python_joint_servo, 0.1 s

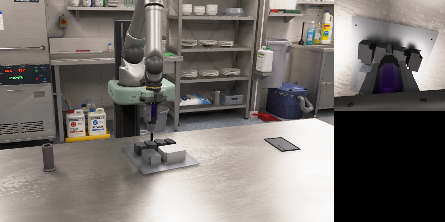R joints -12 28 -13 132 12 17 -31, 426 -9 148, 7 -5 -100, -35 94 -7, 31. Torso joints 585. Base. Camera 1754 -410 595, -90 32 -29, 33 95 2
arm.servo_j([-0.207, 0.493, -0.232, 2.301, 0.218, 0.299, -0.549])
arm.gripper.move(0.031)
torso.move(0.585)
base.move(0.000, 0.000, 0.000)

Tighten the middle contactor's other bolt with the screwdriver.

arm.servo_j([-0.199, 0.490, -0.224, 2.305, 0.222, 0.288, -0.555])
arm.gripper.move(0.000)
